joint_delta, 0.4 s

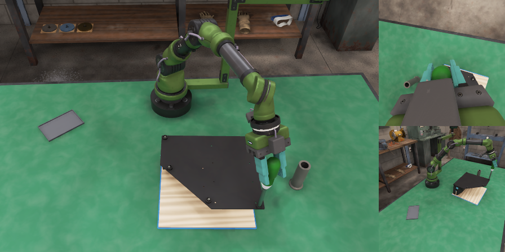R joints -29 35 -13 55 -10 71 -24, 574 232 295, 47 19 -86, 38 -93 0, 40. Camera 1041 -29 1005, -67 7 -74, 8 100 3

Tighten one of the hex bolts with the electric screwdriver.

R504501501497501504496490
